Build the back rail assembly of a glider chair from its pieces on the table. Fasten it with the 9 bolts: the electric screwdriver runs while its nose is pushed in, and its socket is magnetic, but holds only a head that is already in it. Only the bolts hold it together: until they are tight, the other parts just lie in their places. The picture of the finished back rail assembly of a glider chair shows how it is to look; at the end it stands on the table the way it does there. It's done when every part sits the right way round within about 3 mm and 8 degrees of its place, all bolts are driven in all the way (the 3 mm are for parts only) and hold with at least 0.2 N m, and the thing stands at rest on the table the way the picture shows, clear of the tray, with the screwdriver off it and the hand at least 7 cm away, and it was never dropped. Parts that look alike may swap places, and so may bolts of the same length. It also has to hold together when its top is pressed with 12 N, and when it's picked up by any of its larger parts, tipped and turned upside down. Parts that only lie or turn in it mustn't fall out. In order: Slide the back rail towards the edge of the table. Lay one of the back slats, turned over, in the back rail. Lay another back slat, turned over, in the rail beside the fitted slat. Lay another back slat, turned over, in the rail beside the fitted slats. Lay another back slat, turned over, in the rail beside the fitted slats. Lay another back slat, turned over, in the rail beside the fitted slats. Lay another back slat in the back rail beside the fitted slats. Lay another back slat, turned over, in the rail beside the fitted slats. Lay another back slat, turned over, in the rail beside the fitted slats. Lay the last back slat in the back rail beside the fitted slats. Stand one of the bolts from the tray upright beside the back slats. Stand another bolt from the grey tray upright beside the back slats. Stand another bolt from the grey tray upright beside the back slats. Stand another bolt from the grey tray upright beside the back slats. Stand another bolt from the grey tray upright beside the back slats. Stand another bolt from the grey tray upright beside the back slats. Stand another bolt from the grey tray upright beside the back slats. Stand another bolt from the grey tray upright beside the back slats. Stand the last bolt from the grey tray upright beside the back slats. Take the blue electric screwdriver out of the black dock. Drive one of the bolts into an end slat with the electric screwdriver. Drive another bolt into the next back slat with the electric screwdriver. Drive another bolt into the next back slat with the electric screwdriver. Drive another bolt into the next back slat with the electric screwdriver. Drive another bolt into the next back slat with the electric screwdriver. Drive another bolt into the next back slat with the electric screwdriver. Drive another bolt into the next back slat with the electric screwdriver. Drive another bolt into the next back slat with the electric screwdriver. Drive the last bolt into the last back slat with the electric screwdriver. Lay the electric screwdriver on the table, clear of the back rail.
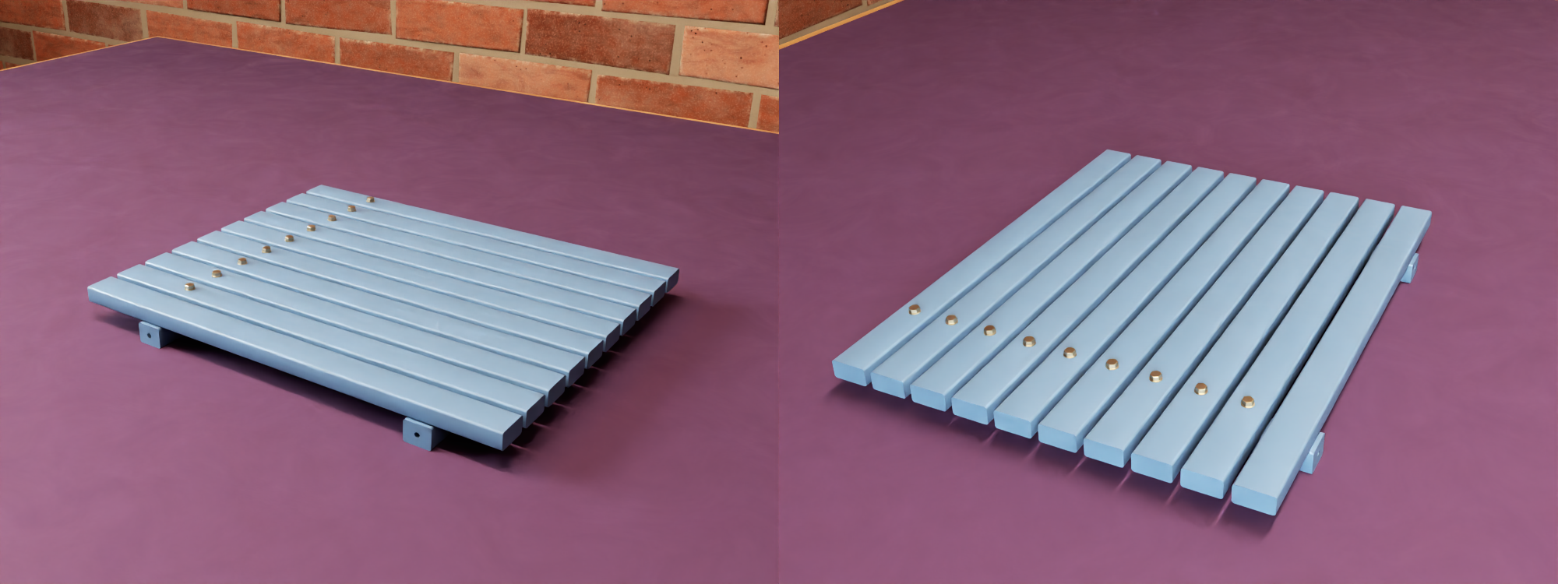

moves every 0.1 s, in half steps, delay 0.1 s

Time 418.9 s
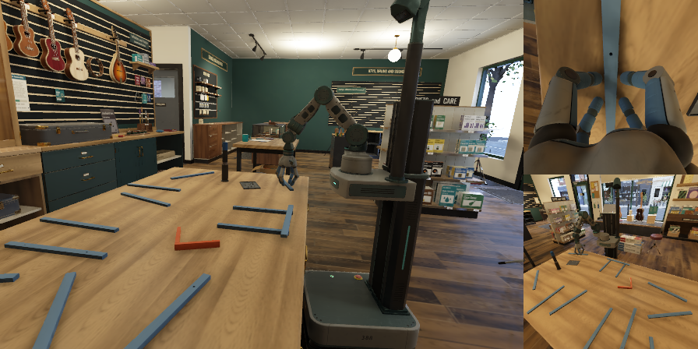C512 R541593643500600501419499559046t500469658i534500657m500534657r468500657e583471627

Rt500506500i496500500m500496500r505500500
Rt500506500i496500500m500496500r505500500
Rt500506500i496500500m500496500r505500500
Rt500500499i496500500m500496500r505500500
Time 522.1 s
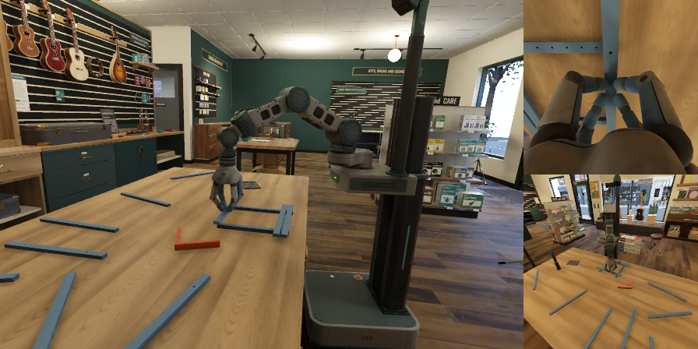C512 R471584499500600501443499582022t500480656i520500656m500521656r480500656e530484521

R504510513
R504510513
R504510515
R502510514
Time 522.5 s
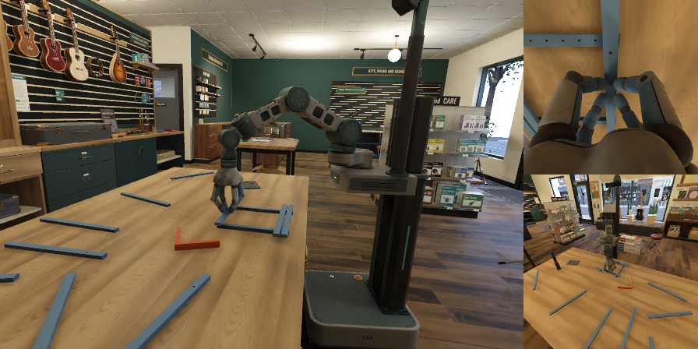C512 R472586502500600501443499582022t500480656i520500656m500521656r480500656e530483522

R502508512
R501506510
R501504506502500500500
hold
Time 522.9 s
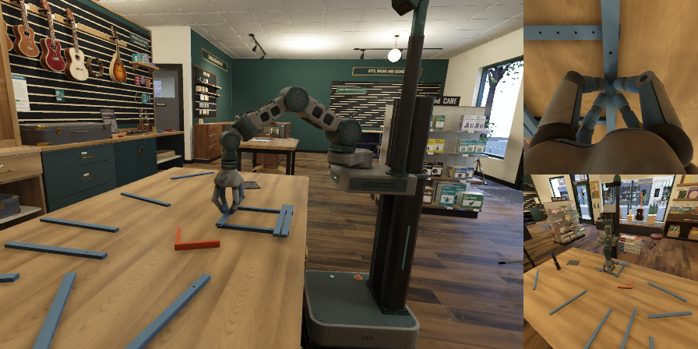C512 R472588504500600501444499583022t500480656i520500656m500521656r480500656e529483522

hold
hold
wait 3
Rt500509495m500485492r517500491
Rt500501498i493500496m500494496r507500495
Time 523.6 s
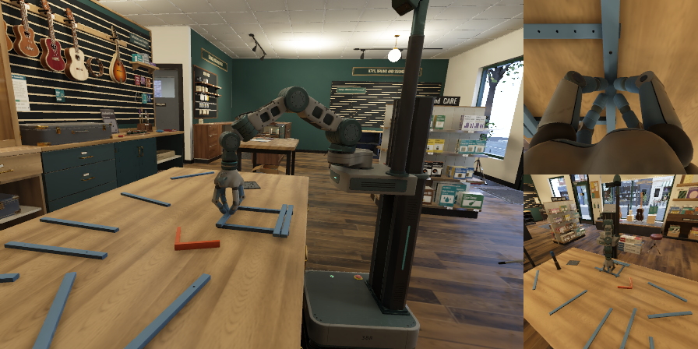C512 R472588504500600502443499582022t500480656i520500656m500521656r480500656e529484522

Rt500490501i508500500m500508500r492500500
Rt500483503i517500502m500516502r483500502
Rt500484503i518500503m500518503r481500503
Rt500492501i511500502m500511502r488500502
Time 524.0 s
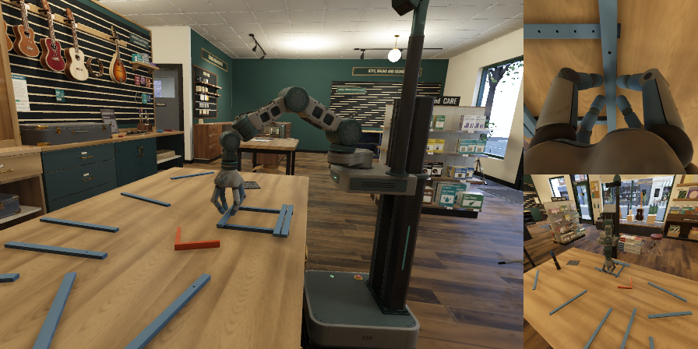C512 R472588504500600502443499582050t500465658i533500657m500533657r467500657e529483522

hold
Rr499500500
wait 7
R500498500
R500492500
R500486500500496500500
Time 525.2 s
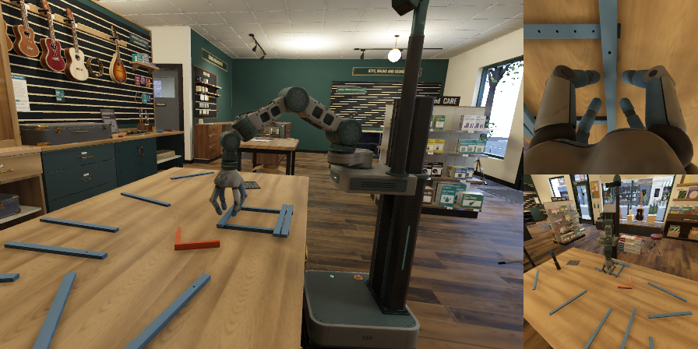C512 R472587504500600502443499582056t500463658i537500658m500537657r462500658e530483522

R500480500500488500500
R498480498498476500500
R499484496498462500500
R499490494500450500500
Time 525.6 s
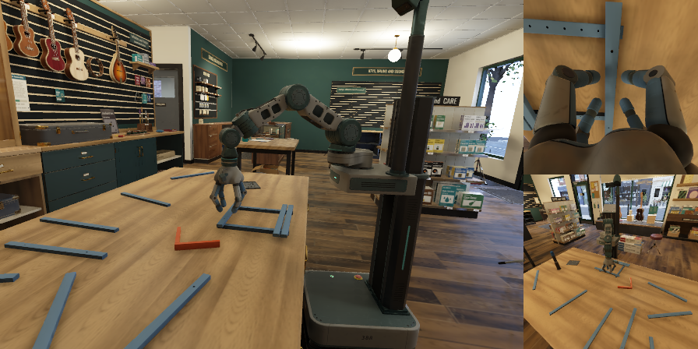C512 R472584504500600501433499575056t500463658i537500658m500537657r462500658e530481523

R497494490500442500500
R497498490500436498500
R497498492500434498500
R497498492500436500500
